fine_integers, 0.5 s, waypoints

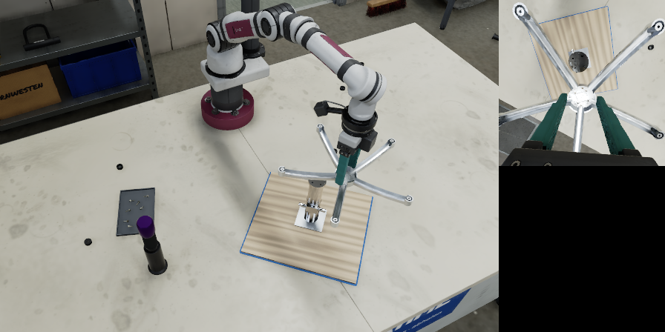R 527 67 227, 0 0 -100, -48 88 0, 50. Camera 1041 -421 1014, -59 28 -75, 43 90 0
52724,6747,22652,7837,-30421,-12,5043

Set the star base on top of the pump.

51664,5927,22252,7842,-30423,-16,4044
